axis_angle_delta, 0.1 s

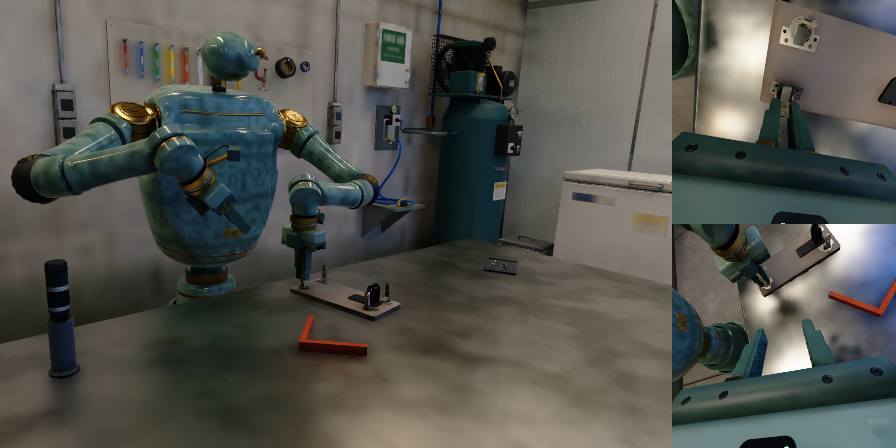R 471 -169 226, -6 69 -72, 98 -10 -18, 44. L 405 57 53, 0 0 -100, 99 15 0, 10. Base. Camera 1355 -697 447, -72 66 -21, 66 75 4

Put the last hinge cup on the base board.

right position: 0.0 0.0 0.0
left position: 0.0 0.1 -0.5; rotation: 0.94 -0.34 0.02 0.1; gripper: 0.0
base: 0.0 0.0 0.0
